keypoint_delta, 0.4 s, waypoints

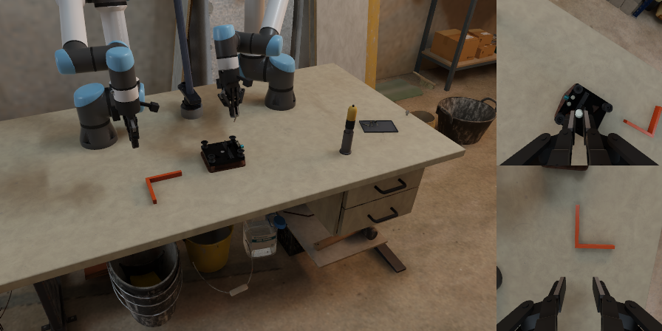R -371 754 1193, 0 100 0, 40 0 -91, 40. L -44 752 1386, 13 93 -34, -62 -19 -76, 10. Camera 1715, 1 59 81, 100 -1 0

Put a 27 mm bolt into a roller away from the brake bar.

R500500500500500500500500500 L396564532510486480508478452
